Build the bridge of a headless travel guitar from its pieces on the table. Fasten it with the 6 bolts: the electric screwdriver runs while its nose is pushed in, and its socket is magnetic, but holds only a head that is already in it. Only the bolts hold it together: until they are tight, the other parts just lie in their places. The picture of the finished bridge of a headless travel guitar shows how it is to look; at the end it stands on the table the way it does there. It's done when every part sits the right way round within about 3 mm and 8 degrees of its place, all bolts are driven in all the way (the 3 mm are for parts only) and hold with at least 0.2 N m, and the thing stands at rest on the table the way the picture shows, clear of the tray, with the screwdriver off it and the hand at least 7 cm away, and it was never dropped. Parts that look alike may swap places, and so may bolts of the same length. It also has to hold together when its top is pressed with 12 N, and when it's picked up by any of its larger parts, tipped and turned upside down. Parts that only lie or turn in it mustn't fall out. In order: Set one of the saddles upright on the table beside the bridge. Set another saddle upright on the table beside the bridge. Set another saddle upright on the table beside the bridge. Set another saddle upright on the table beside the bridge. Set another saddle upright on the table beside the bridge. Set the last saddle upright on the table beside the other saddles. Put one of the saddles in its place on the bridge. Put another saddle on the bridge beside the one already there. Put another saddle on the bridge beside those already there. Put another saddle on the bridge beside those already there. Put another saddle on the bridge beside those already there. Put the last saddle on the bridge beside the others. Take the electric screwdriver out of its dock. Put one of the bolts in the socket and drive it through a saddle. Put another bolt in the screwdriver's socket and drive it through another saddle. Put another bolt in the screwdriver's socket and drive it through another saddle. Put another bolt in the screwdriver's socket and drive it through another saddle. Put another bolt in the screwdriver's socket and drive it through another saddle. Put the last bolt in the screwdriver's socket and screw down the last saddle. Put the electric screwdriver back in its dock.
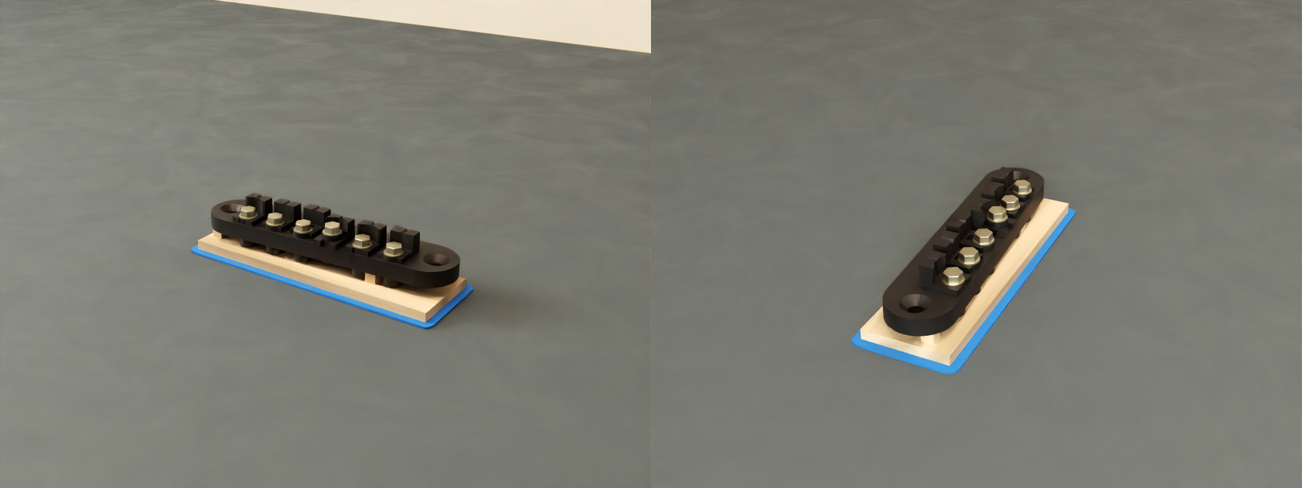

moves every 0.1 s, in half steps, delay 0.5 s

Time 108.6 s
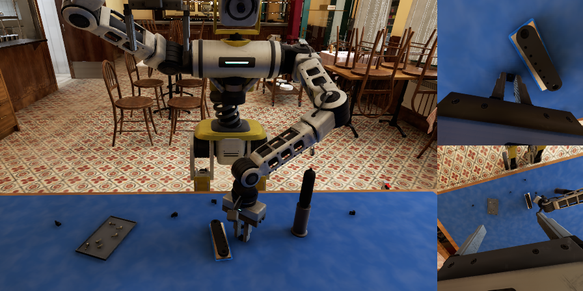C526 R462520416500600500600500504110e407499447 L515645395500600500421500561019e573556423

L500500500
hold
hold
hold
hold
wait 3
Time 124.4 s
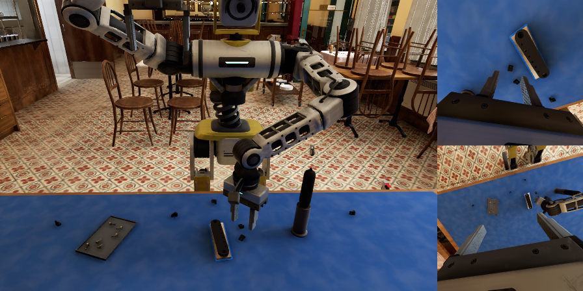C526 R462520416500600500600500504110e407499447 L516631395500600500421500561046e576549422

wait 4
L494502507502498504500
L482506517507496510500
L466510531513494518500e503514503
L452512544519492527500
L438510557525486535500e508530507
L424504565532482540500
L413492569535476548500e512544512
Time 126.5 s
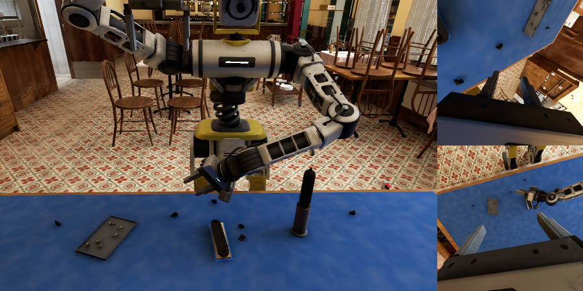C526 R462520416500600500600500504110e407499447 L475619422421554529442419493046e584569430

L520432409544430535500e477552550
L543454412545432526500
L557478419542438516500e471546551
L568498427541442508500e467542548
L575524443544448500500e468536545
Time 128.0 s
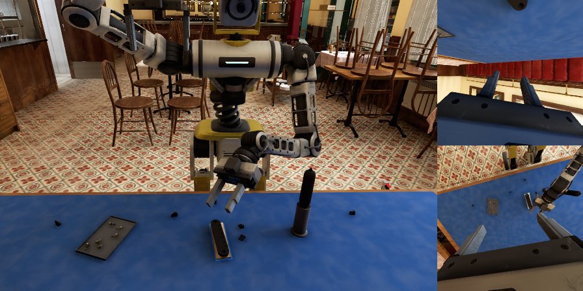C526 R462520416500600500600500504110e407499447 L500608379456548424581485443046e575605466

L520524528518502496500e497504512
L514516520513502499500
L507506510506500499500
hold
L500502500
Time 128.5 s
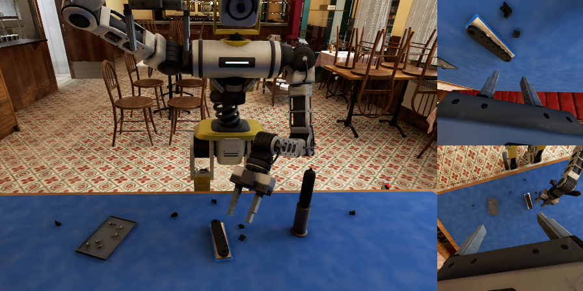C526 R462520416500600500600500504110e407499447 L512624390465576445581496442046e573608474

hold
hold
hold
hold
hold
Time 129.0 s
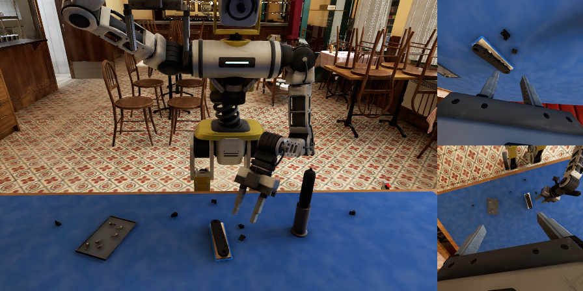C526 R462520416500600500600500504110e407499447 L515627395466582453581500441046e573608476

L500500500500500500494
L500510500
L500522500500500500494
L502540499
L502552499500500500494
L501546502
L501530502500500500497
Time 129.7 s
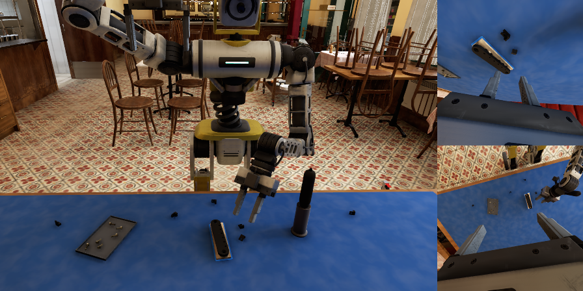C526 R462520416500600500600500504110e407499447 L515628395466582453581500441040e573608476

L500516500
hold
hold
hold
hold
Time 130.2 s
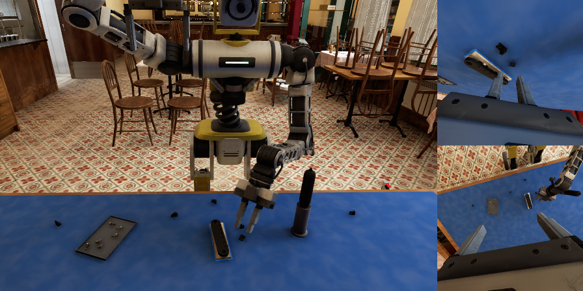C526 R462520416500600500600500504110e407499447 L515638395466582454581500441025e574609479

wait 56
L500502500
L500508500
L501514502
L502520504500502500500
L502518504
L503514501
L503510501
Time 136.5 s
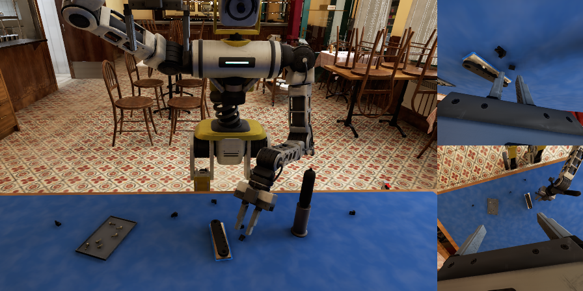C526 R462520416500600500600500504110e407499447 L515640395466582454581500441025e574609479

hold
hold
L500498500500500500494
hold
L500500500500500500494
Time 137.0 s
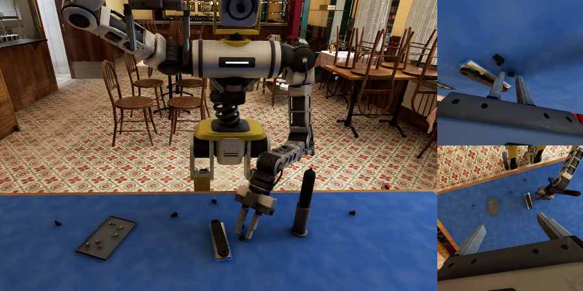C526 R462520416500600500600500504110e407499447 L516644395465582454580500440025e574609480

hold
L500500500500500500495
hold
hold
hold
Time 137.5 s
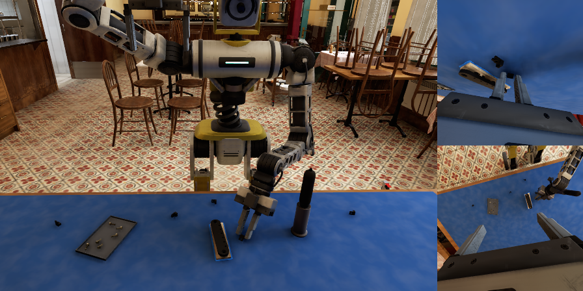C526 R462520416500600500600500504110e407499447 L516644396465582454580500440019e575609480

L500500500500500500496
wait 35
L500498500
L498492501
L497484499499498498500
L497476499498496492500
L497478497499492483500
L494484496498486472500
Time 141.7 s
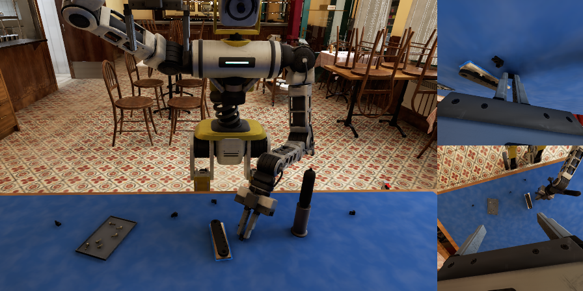C526 R462520416500600500600500504110e407499447 L516644396465582454580500440012e575609480

L494492496500482461500
L495496498507484453500
L497498497515492451500
L497498497523506454500
L497500499528524456500
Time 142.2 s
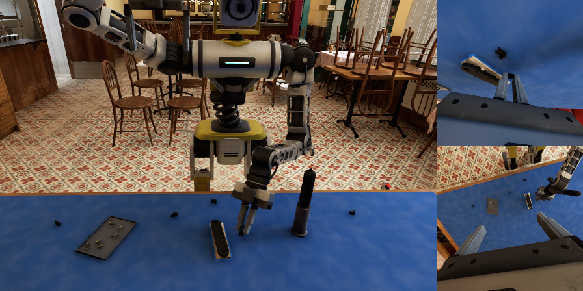C526 R463520416500600500600500504110e407499447 L515640395475584452583492444012e572609479

L497500499530544460500
L499500498530560464500
L500498500528568465500
L503498501524570465500
L502500499521572464500
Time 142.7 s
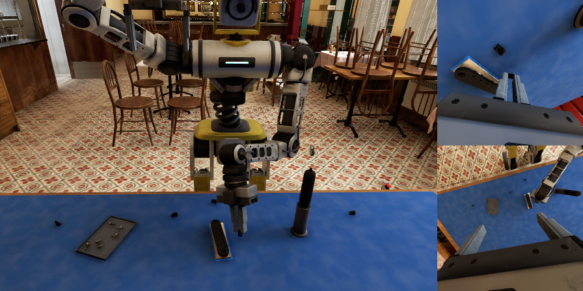C526 R462520416500600500600500504110e407499447 L514639394514591462575464444012e557605467

L504500498518572463500
L504500498511570462500
L503500501506568460500
L501500502502568462500
L502498499496566462500e534490482
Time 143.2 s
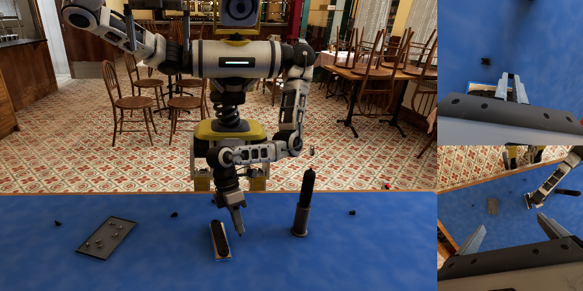C526 R462520416500600500600500504110e407499447 L514639394529591471516466407012e555598454

L504500498490564465500
L504500500487562466500
L503500501484562470500
L504500498479560474500
L504500498477558478500
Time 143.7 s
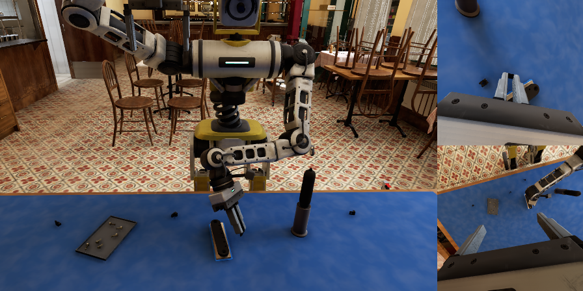C526 R462520416500600500600500504110e407499447 L515639394538581455446480418012e559595448

L502504499476552482500
L501506502478544486500
L501510502482532490500
L501516502489518496500
L500516500495508498500
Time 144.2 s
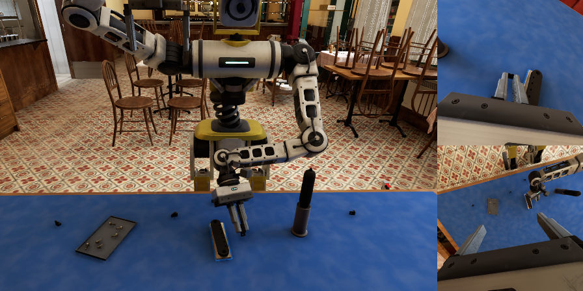C526 R462520416500600500600500504110e407499447 L516639394523561425407493465012e571592445

L500514500
hold
L498504501
hold
hold
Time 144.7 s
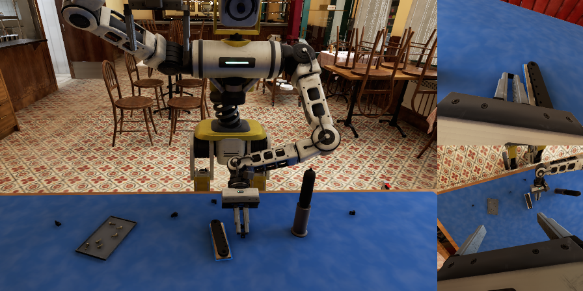C526 R462520416500600500600500504110e407499447 L516641395503547412400500496012e581590445

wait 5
L499502498
L499506498
L500508500
L501506502
L501506502
L500500500
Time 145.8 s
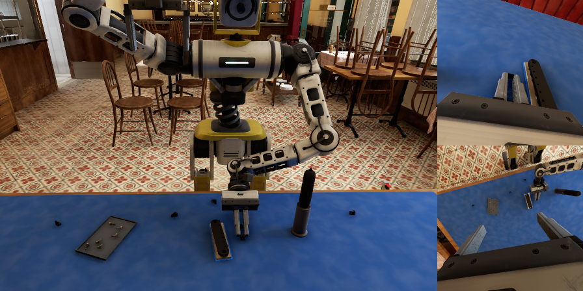C526 R462520416500600500600500504110e407499447 L516643395503547412400500496012e581591445

hold
hold
hold
hold
hold
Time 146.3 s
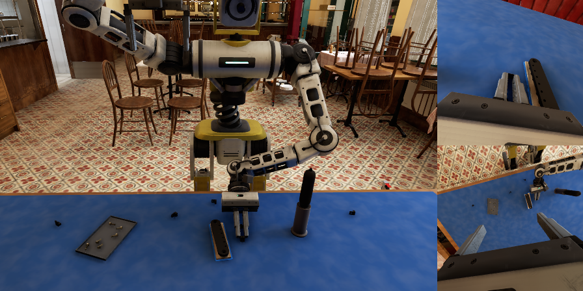C526 R462520416500600500600500504110e407499447 L516644394503546411400500496012e580591446

L500500500500500500514
L500500500500500500507
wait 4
L500496500
L501486502
L503478501500500500527
L502476499
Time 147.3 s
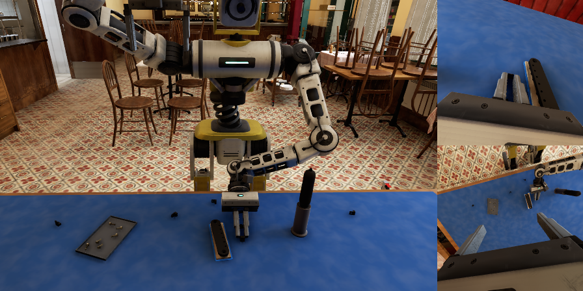C526 R462520416500600500600500504110e407499447 L516644394503547412400500496019e581591446

L500480500
L500488500
hold
hold
hold
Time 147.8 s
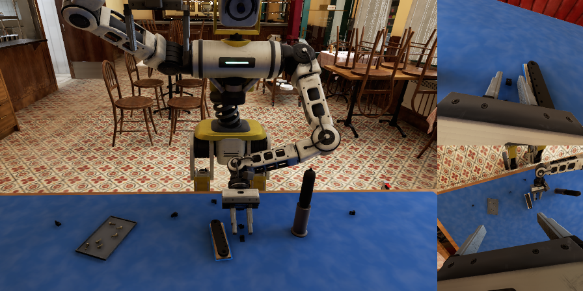C526 R462520416500600500600500504110e407499447 L516641395503547412400500496045e582590445

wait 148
L500500500500500500494
L501496502
L500492504500500500494
L500482509
L500472513500500500496
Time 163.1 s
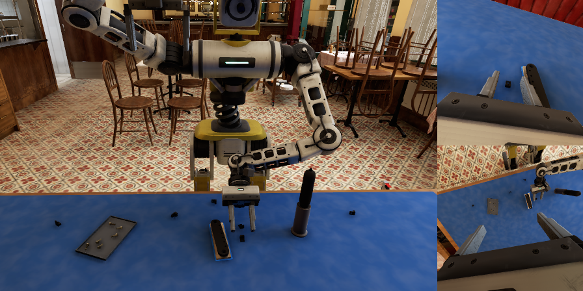C526 R462520416500600500600500504110e407499447 L516638395503547412400500496046e582590444

L499466518
L500466520503500501500
L511468528509500500500
L524472537518500501500
L541478551531500501500
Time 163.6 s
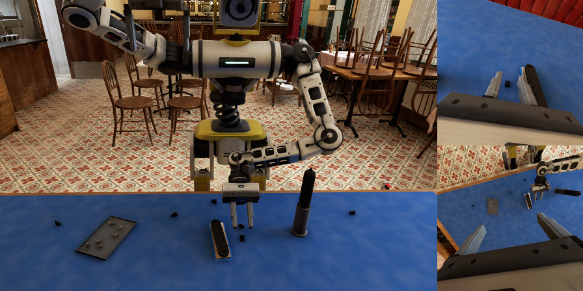C526 R462520416500600500600500504110e407499447 L516636396503547412400500496030e583589444

L557484562545498501500
L569492565551496501500
L578498563552494503500
L581502557551484505500
L578502550547470507500
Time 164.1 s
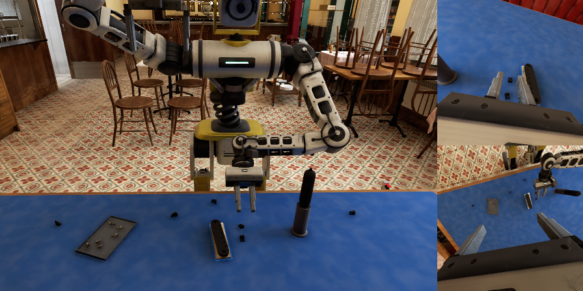C526 R462520416500600500600500504110e407499447 L519627404502556417400499497030e588587444

L575504543541456508500e546482527
L571508535535446510500
L571508529532438512500
L569508526528432513500
L568508519522428514500
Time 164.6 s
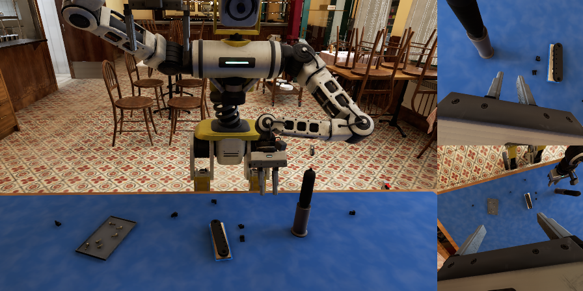C526 R463520416500600500600500504110e407499447 L539625421505587450401499488030e607581450

L570510514516426517500
L569510510512424517500
L567510507509422516500
L565508503506420513500
L565508499503418512500
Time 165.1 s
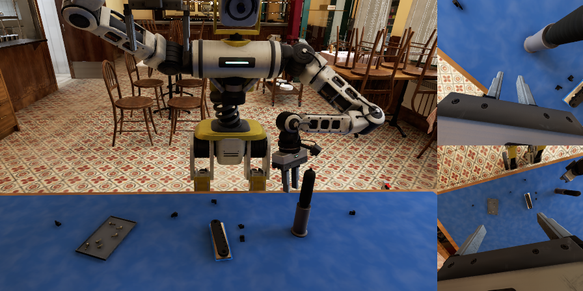C526 R462520416500600500600500504110e407499447 L558627429511598484423499437030e619577460

L562510496502418508500
L558510493501418502500
L558512491500416500500
L559514490500416500500
L560514488500416500500
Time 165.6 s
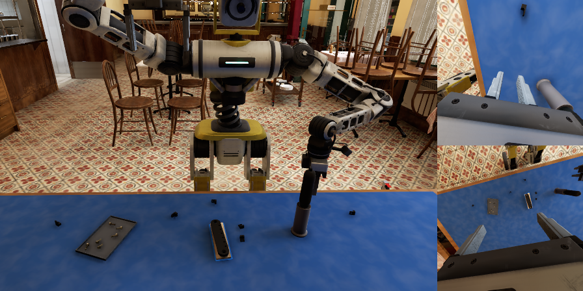C526 R462520416500600500600500504110e407499447 L576629431502600499486499401030e631568475

L558514487500416500500
L554516484500418500500
L550520484500424500500
L538522487499442498500
L524524491499460498500
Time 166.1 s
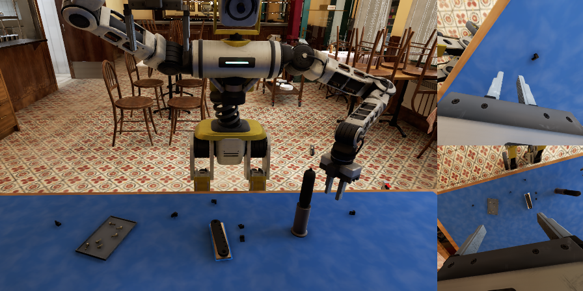C526 R462520416500600500600500504110e407499447 L593633429500600500560500420030e636561483

L513520494500478500500
L505516497
hold
hold
hold
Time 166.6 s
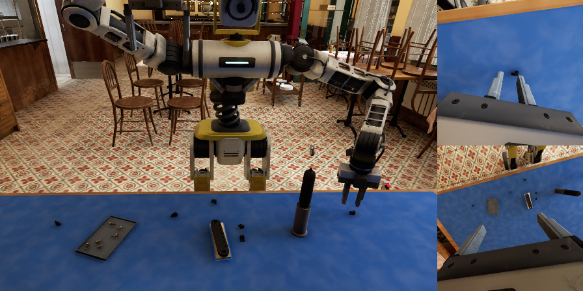C526 R463520416500600500600500504110e407499447 L605638425500600500597500474030e637559486

hold
hold
hold
hold
hold
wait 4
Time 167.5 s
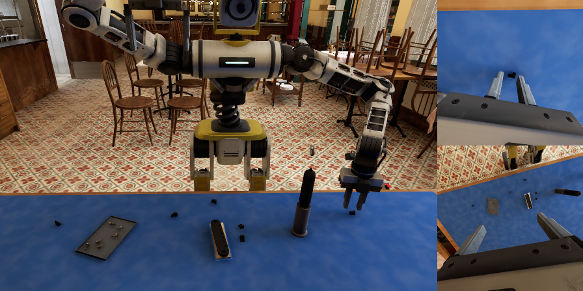C526 R462520416500600500600500504110e407499447 L606641425500600500598500480030e636561486

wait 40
L500502500
L502504499
L502508499
L503514501
L503518503
L503516503
L503514501
L501510502
L501506502
hold
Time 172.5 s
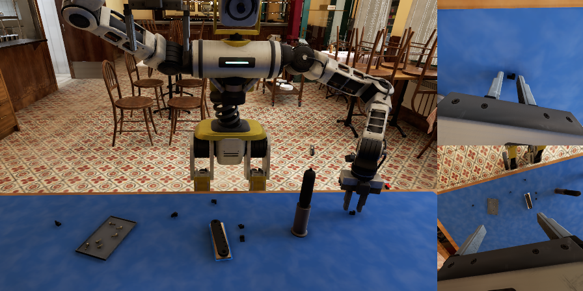C526 R462520416500600500600500504110e407499447 L607643425500600500598500480030e636561485

hold
L500500500500500500494
hold
L500500500500500500494
hold
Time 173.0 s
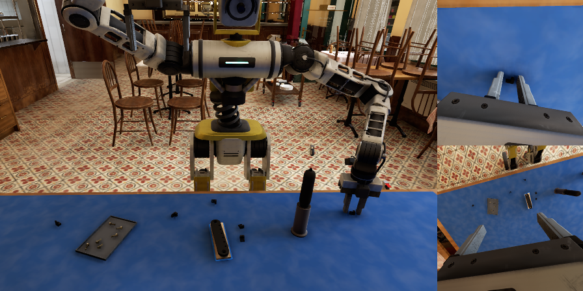C526 R462520416500600500600500504110e407499447 L608646425500600500598500480030e636563486

L500500500500500500494
hold
L500500500500500500494
hold
hold
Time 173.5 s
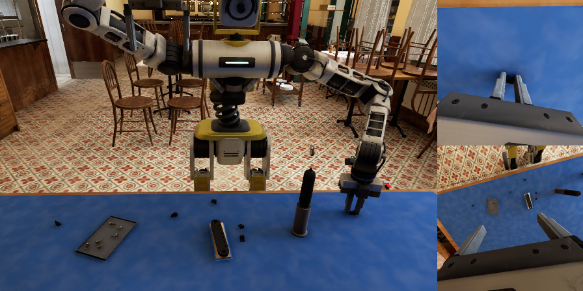C526 R462520416500600500600500504110e407499447 L608646425500600500598500480019e636563486

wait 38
L500498500
L500492500
L497482499
L495470498499504498500
L492454497498510496500
L485436496497520495500
L473422495498530492500
L463412491498538490500
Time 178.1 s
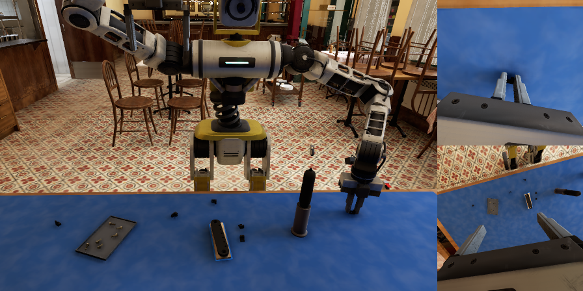C526 R462520416500600500600500504110e407499447 L607645425500600500598500480016e636562486

L457408489497544488500
L453410489496550486500
L450414488494556487500
L449418484493564485500e489506457
L442424480492568486500
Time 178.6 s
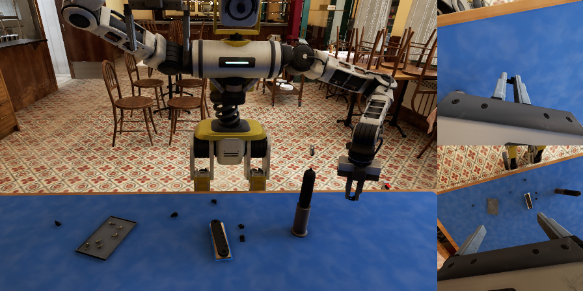C526 R462520416500600500600500504110e407499447 L603628424505600497593495463016e638557485

L435428477490572487500
L426434477490574487500e474508433
L420438475489576485500e469490424
L415442473487576486500e469474424
L411448475488576488500e468464426
